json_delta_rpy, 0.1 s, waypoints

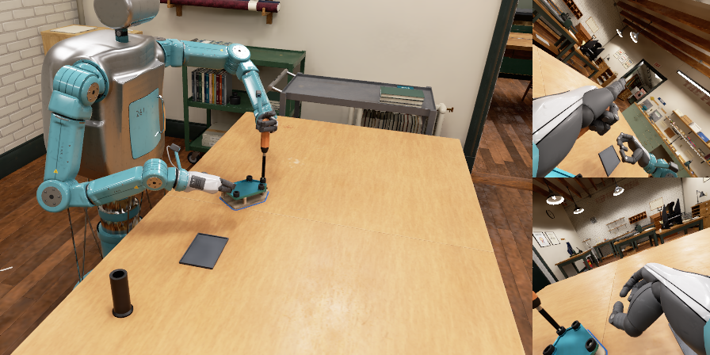R 471 -140 140, 35 83 -44, 93 -36 6, 4, tips 18 33 106, 18 61 108, 6 43 74. L 492 39 261, -42 -90 9, -90 43 -1, 0, tips 64 -96 80, 22 -37 61, 4 -35 57. Base. Camera 862 -1297 783, -21 87 -45, 97 25 4

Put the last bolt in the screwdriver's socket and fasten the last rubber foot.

{"right": {"position": {"x": -0.3, "y": 0.2, "z": 0.3}, "grip": 0.05, "thumb": {"thumb_x": 0.0, "thumb_y": -0.1, "thumb_z": 0.9}, "index": {"index_x": 0.0, "index_y": -0.9, "index_z": 0.0}, "middle": {"middle_x": -0.5, "middle_y": 0.0, "middle_z": 0.1}}, "left": {"position": {"x": -0.2, "y": -0.2, "z": -1.0}, "rotation": {"roll": 0.2, "pitch": -0.2, "yaw": 0.0}, "thumb": {"thumb_x": -1.1, "thumb_y": -0.7, "thumb_z": 0.1}, "index": {"index_x": -0.1, "index_y": -3.2, "index_z": -2.4}, "middle": {"middle_x": 0.2, "middle_y": -4.2, "middle_z": -2.3}}, "base": {"forward": 0.0, "left": 0.9, "turn_left": 0.0}}
